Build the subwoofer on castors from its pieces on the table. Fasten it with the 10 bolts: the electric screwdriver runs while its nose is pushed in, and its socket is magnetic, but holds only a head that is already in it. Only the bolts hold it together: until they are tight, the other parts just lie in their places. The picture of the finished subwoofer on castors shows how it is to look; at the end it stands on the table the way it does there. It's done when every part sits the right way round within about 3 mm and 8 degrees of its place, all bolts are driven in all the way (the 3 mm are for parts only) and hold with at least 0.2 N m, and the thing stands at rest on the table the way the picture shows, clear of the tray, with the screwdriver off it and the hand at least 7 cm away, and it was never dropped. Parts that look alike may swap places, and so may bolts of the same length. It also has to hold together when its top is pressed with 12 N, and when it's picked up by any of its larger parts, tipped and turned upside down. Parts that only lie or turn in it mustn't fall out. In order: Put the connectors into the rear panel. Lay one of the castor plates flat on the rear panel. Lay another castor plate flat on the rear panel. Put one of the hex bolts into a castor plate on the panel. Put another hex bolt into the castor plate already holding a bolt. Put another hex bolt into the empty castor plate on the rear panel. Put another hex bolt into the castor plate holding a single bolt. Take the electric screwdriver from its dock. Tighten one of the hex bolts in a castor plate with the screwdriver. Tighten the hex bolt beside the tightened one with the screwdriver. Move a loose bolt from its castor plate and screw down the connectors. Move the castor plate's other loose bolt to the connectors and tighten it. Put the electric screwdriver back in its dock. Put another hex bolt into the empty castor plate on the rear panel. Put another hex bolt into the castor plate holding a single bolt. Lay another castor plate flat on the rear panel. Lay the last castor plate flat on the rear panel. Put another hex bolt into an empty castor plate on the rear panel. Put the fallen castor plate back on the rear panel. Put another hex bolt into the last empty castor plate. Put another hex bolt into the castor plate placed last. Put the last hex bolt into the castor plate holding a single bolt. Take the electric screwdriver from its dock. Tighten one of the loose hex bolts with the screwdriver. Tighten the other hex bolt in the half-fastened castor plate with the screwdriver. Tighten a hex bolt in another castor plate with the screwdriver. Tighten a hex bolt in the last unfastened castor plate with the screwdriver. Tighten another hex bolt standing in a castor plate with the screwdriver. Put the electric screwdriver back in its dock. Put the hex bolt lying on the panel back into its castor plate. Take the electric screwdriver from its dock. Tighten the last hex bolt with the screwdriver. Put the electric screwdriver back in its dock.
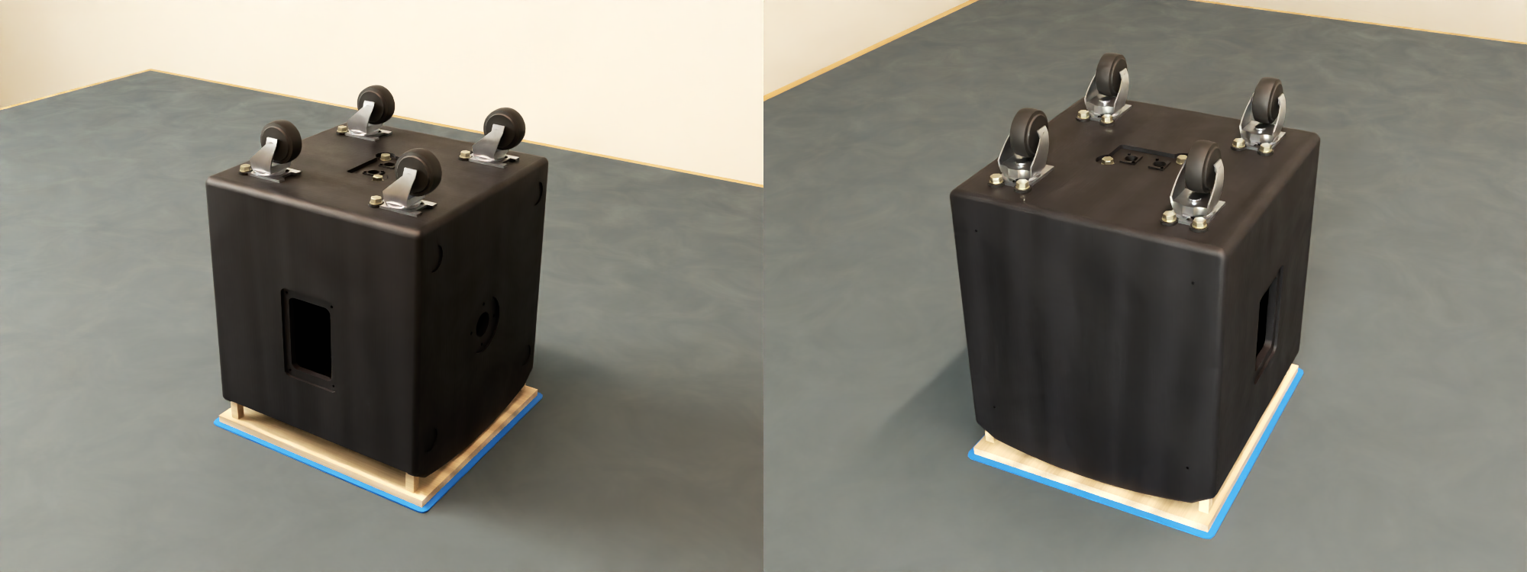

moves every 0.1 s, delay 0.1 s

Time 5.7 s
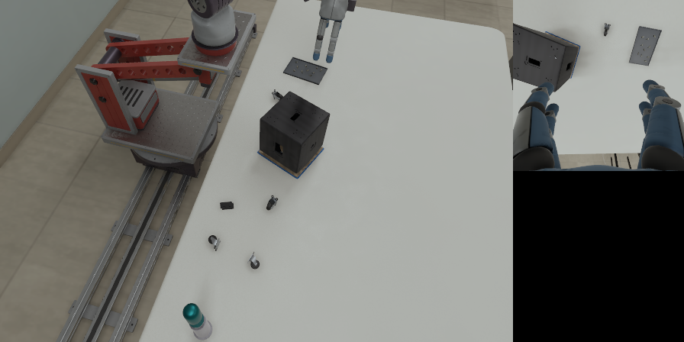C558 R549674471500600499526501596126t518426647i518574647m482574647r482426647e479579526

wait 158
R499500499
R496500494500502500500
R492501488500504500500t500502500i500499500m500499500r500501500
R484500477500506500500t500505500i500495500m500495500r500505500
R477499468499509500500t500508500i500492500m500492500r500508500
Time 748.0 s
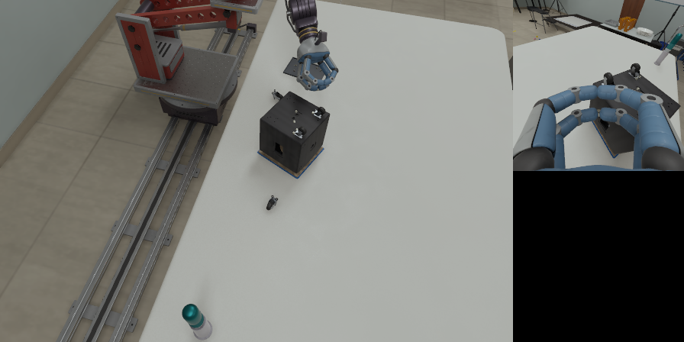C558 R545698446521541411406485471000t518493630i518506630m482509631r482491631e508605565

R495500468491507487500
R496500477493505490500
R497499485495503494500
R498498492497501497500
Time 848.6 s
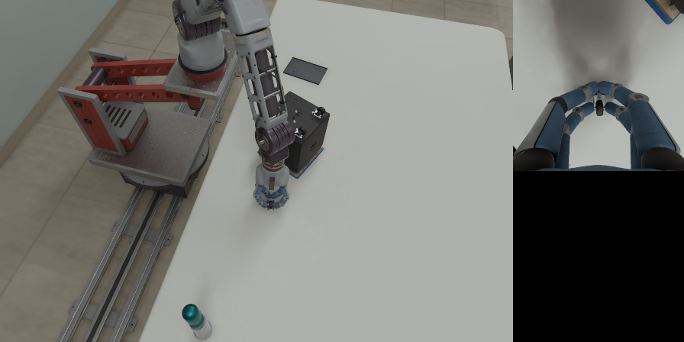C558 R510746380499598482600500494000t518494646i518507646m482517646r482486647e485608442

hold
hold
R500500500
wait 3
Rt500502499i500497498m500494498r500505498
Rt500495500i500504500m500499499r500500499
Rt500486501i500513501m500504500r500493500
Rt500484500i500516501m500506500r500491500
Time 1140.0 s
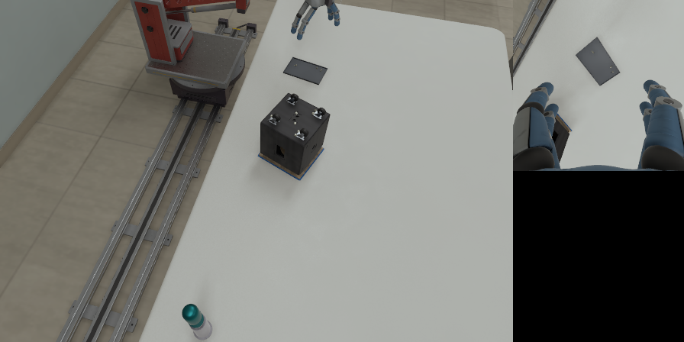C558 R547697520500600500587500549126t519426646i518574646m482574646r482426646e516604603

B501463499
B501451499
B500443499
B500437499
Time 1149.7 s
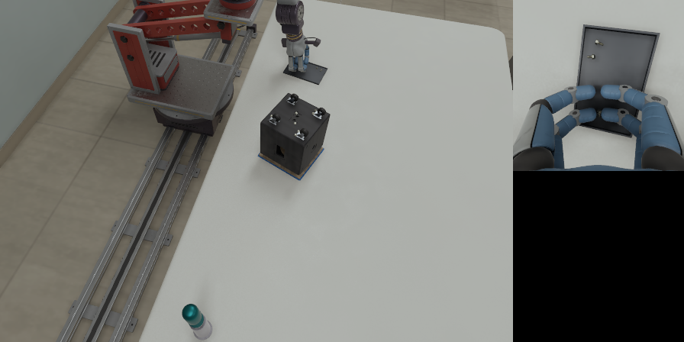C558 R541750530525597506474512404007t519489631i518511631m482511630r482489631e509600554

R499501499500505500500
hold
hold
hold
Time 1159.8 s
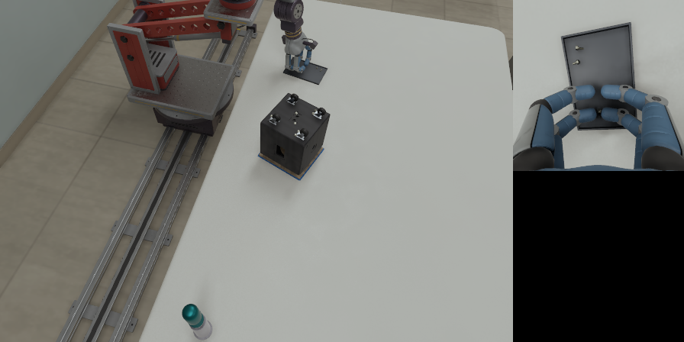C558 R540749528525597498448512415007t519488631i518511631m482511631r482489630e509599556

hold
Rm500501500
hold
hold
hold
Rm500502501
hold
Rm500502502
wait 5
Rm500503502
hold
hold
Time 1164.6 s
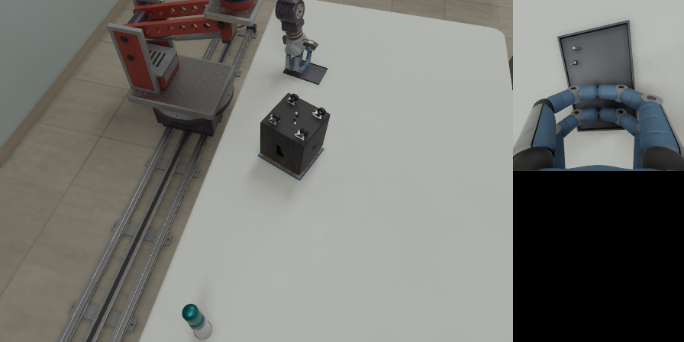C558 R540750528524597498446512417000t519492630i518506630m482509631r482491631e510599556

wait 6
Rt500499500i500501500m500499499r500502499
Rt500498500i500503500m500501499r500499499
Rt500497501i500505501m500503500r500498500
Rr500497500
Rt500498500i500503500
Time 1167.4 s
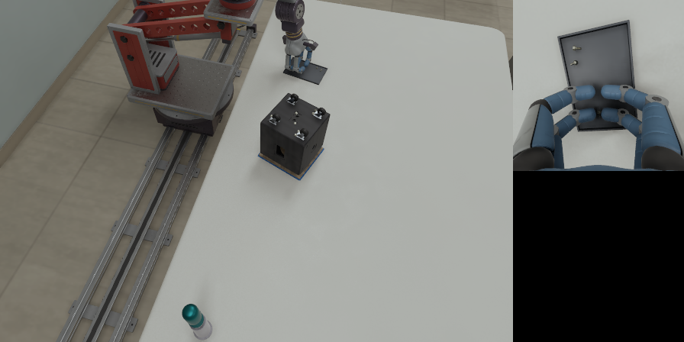C558 R540750528524597498446512417007t519488630i518512630m482511631r482488631e510599556

hold
R500500500500499501500
hold
hold
hold
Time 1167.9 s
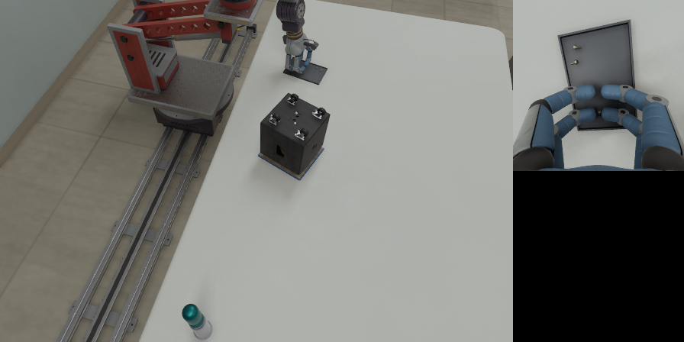C558 R540750528523597498447511416007t519488630i518512630m482512631r482488631e510599556

hold
hold
hold
hold
hold
Rm500501501
hold
hold
Rm500501500
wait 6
R500500499499499499500
hold
R500500500
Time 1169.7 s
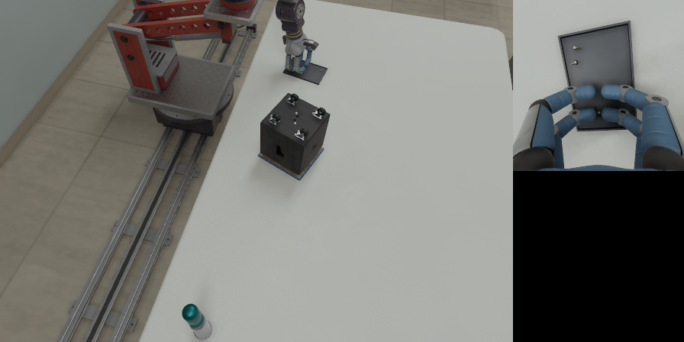C558 R540750528524597498447511416007t519488630i518512630m482512631r482488631e510599556

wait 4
Rm500500501
hold
hold
Rt500503500i500497500m500497500r500504500
Rt500505500i500495500m500495500r500505500
Rm500495500r500505500
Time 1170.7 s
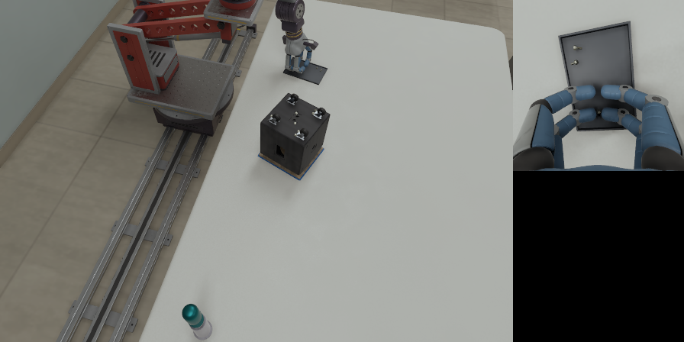C558 R540750528524597498447511416005t519490630i518511630m482511631r482490631e510599556

Rt500504500i500495500m500495500r500505500
Rt500499500i500499500m500499499r500501499
Rt500499499i500499499m500497498r500503498
hold
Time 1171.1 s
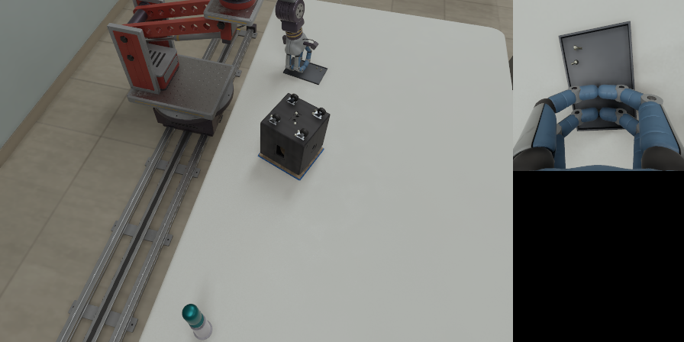C558 R540749528524597498448511416000t519493631i518507631m482509631r482491631e510599556

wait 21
Rt500501500i500499499
R500498500m500496498r500504498
R499494499i500498499
R498486498499500499500
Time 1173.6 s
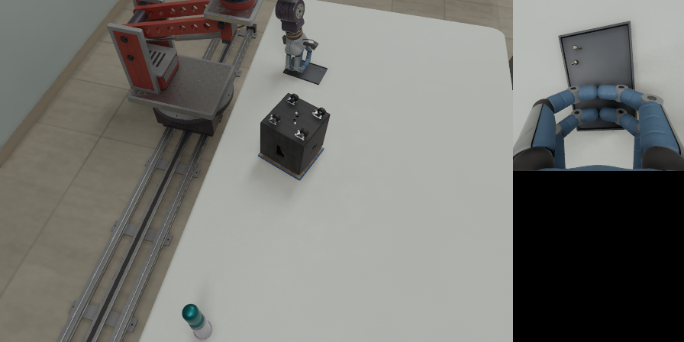C558 R540749528524597498448511416000t519492630i518506630m482509631r482491631e510599556

R498478495498500498500
R498469489497500496500
R497464482495501493500
R495461477492502491500
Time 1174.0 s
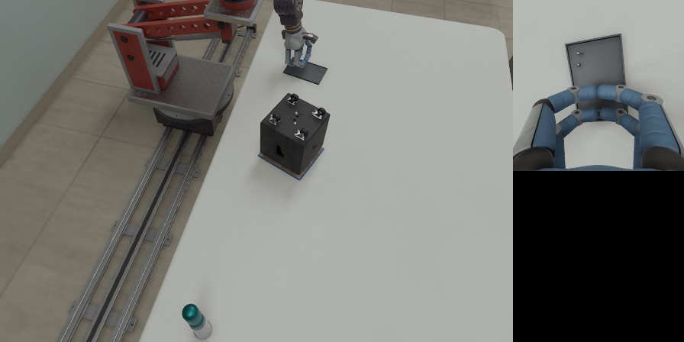C558 R539741526526596495448510415000t519492630i518506630m482509631r482491631e504594562

R493461475491502490500
R493460473491501489500
R493460470490501488500
R495463468490502488500
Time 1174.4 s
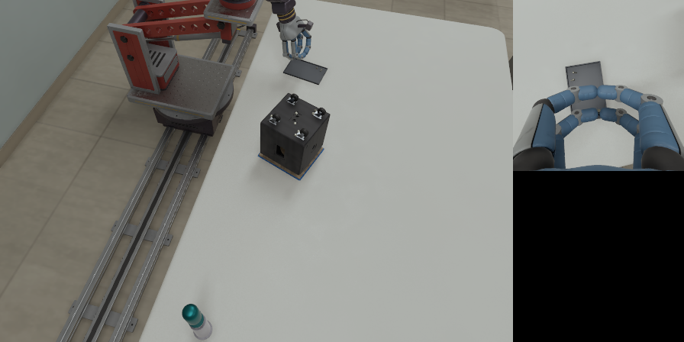C558 R537724515540590484447508415000t519492630i518506630m482509631r482491631e494587570

R495468465490502488500
R494476463491501489500
R492481460491501489500
R491485457490502489500
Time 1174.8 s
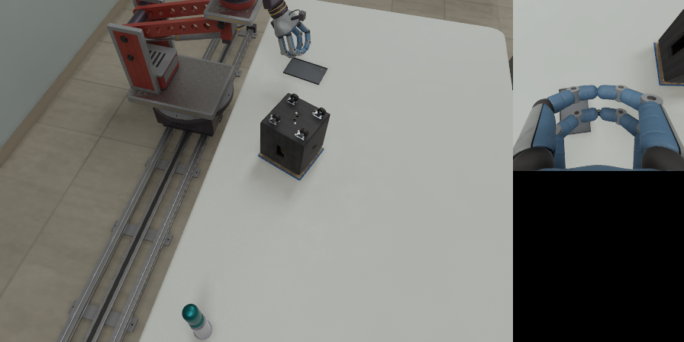C558 R536710500554579471447506416000t519492630i518506630m482509631r482491631e487585573

R490485454490502488500
R490486452490502488500
R489487452490502488500
R489489452489502488500
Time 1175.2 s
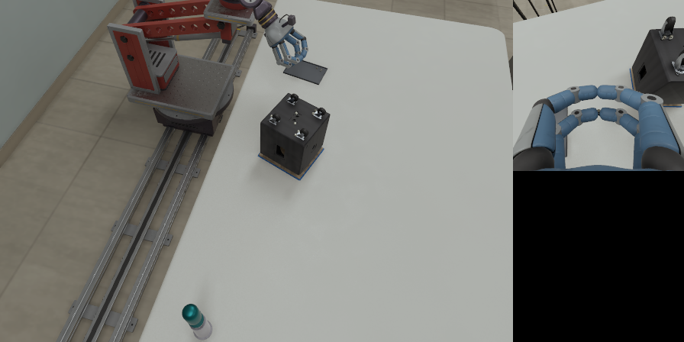C558 R532703481565565460446503416000t519492630i518506630m482509631r482491631e483588564

R489491453489502488500
R489494453490502488500
R488496454490502488500
R488498457491502489500
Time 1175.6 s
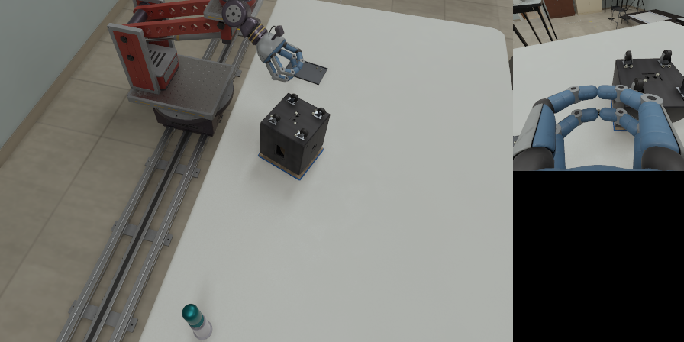C558 R528699461574547451444501417000t519492630i518506630m482509631r482491631e479596551

R489499463492502490500
R493500473494501493500
R496501483496501495500
R498500492
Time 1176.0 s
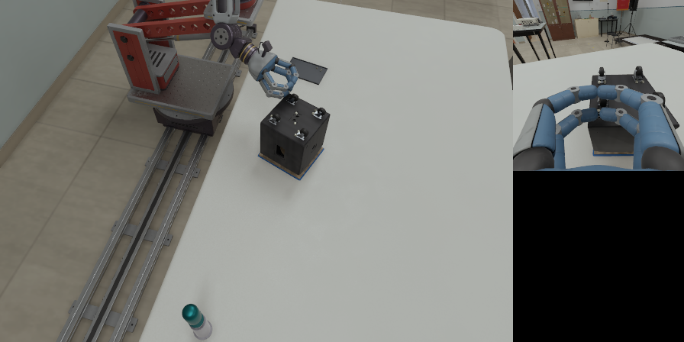C558 R524698445578531445443500418000t519492630i518506630m482509631r482491631e476606540

hold
R500499500499500500500
hold
hold
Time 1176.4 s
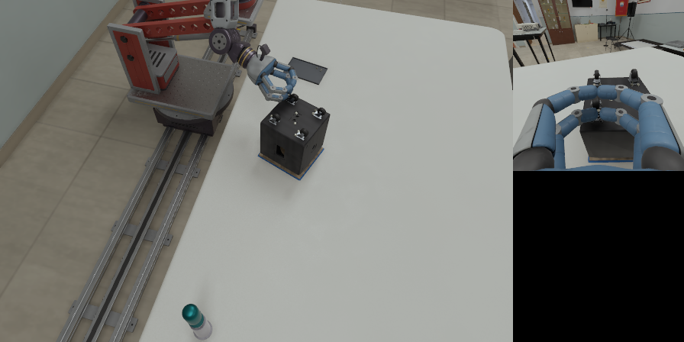C558 R524698443578528444442500418000t519492630i518506630m482509631r482491631e475607538

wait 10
R500501500i500499500
R498503500m500497498r500503498
R497505499
R498506499i500500499
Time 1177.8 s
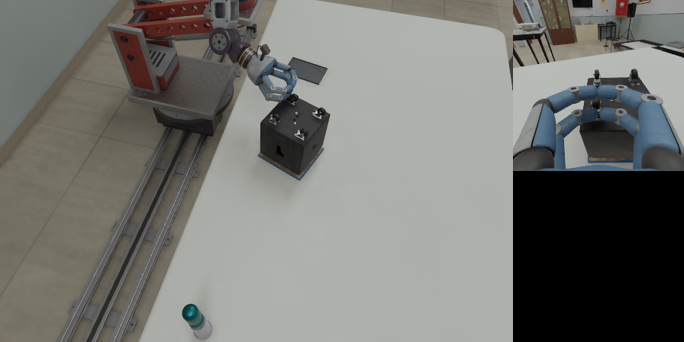C558 R524698443578528444442499418000t519492630i518506630m482509631r482491631e475608538

R499505499
R500504500
Ri500499500
Ri500499500
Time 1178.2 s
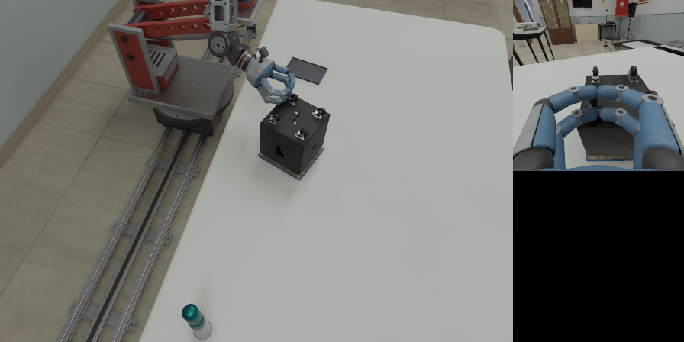C558 R523700443578528444442500418000t519492630i518507630m482509631r482491631e475609536

hold
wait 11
R499501500
R499502499
R499502499
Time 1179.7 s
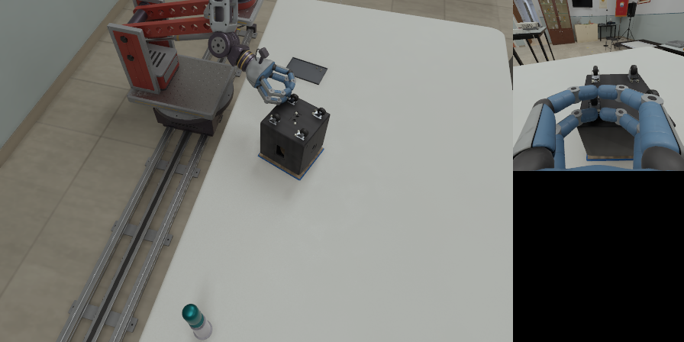C558 R523701443578528444442500418000t519492630i518507630m482509631r482491631e475609536

R501502500
R501502500
hold
hold
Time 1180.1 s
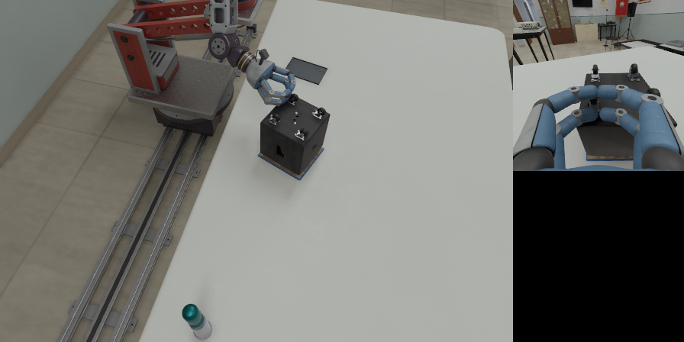C558 R523702443578528444442500418000t519492630i518507630m482509631r482491631e475610536

hold
hold
hold
hold
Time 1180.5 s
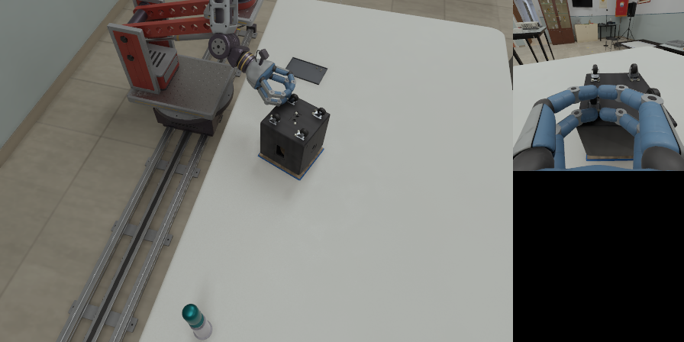C558 R523702443578528444442500418000t519492630i518507630m482509631r482491631e475610536

hold
Rr500503499
hold
hold
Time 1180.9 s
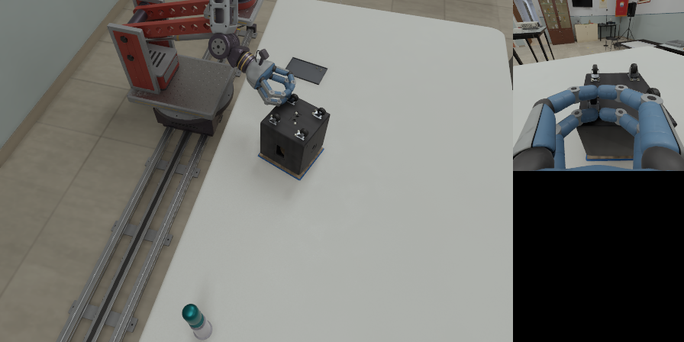C558 R523702443578528444442500418000t519493630i518506630m482508630r482492631e475610536

hold
hold
hold
hold
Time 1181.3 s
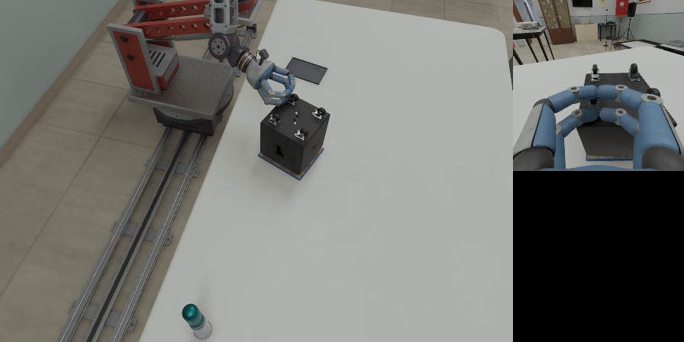C558 R523702443578528444442500418000t519493630i518506630m482508630r482492631e475610536

hold
Rm500498499
hold
hold
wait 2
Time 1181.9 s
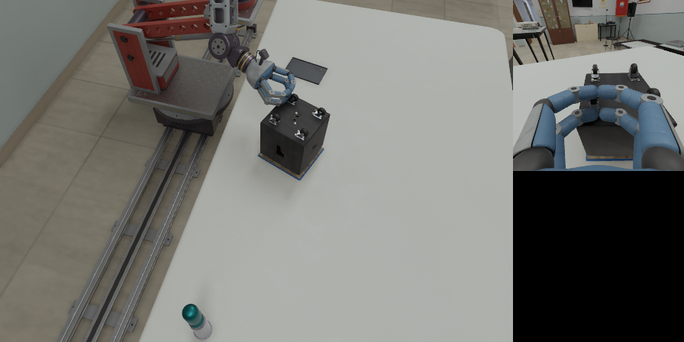C558 R523702443578528444442500418000t519493630i518506630m482508630r482492631e475610536

hold
hold
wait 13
R500501500
hold
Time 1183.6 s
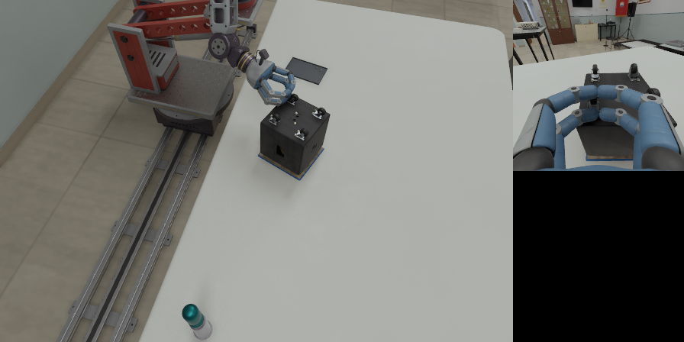C558 R523702443578528444442500418000t519493630i518506630m482508630r482492631e475610536

hold
Rm500498499
hold
hold
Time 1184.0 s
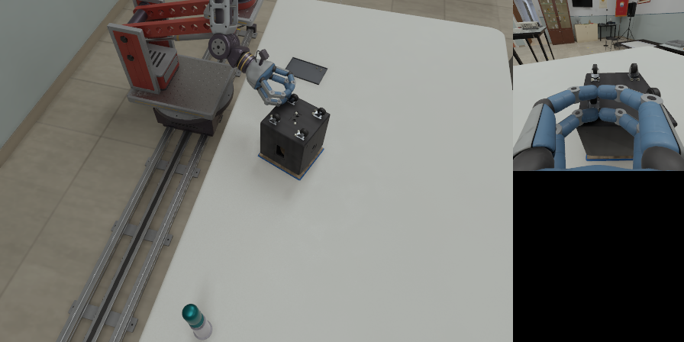C558 R523702443578528444442499418000t519493630i518506630m482508630r482493631e475610535

hold
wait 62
R500499500t500501500i500499499m500497499r500503498
R500497500t500502499i500497498m500495498r500504497
R500493500r500505497
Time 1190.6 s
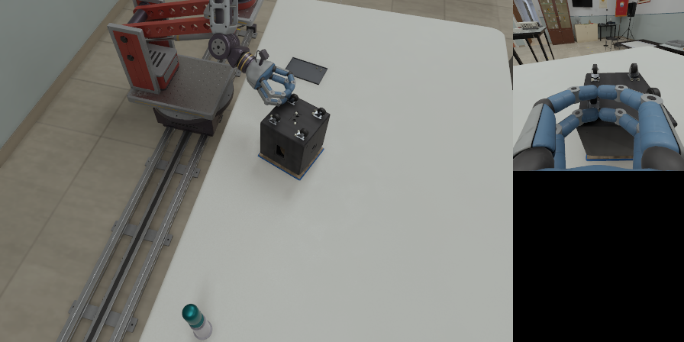C558 R523702443578528444442500418000t519493630i518506630m482508630r482493631e475610535

R500490503500499501500
R501488509501498503500
R504489520501496505500
R507490530501493507500t500502499i500497499
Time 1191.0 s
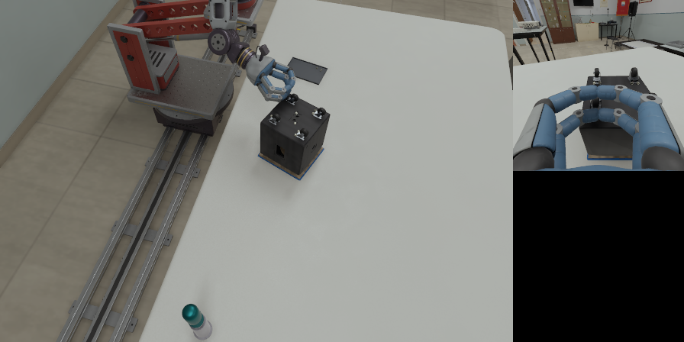C558 R523698444579529445443499418000t519494629i518505629m482506630r482494630e475607538

R510496540502490510500
R512502546503489512500
R514507549503488513500m500496498
R514510549503488513500
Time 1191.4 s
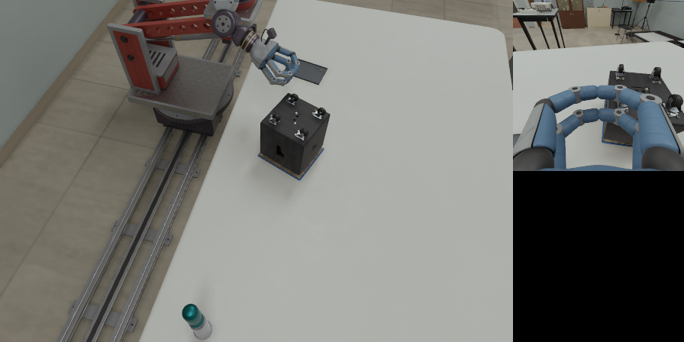C558 R527697460580541456454494411000t519494629i518505629m482506630r482494630e477598548

R513512548503488512500
R511512546503489512500
R511513546503488512500
R512514547503488513500
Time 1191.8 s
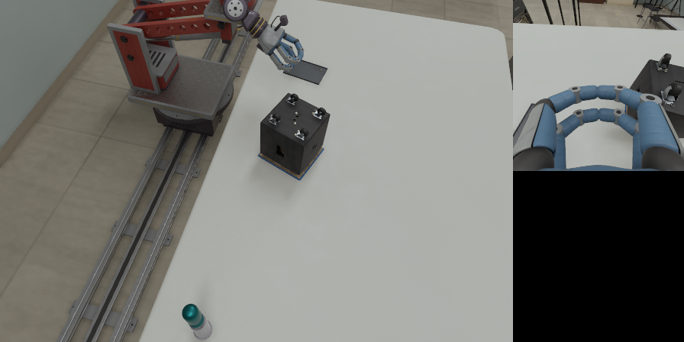C558 R532702481577556470470490405000t519494629i518505629m482506630r482494630e480592557

R513517547503488513500
R514519547503488513500
R514526545503488513500
R513532543503488513500
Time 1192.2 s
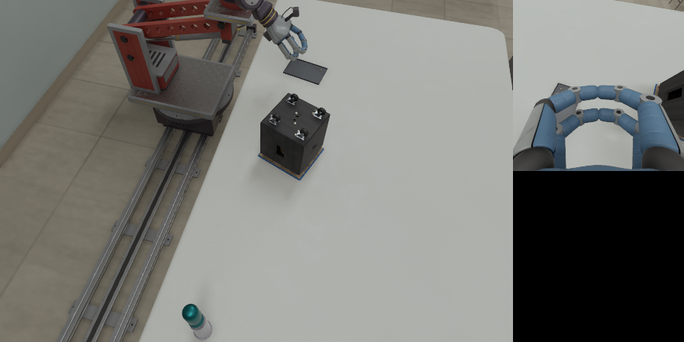C558 R537709501569570485489490401000t519494629i518505629m482506630r482494630e484588565

R510536536503489512500
R507536530503489511500
R506538527503489512500
R507540528502489512500
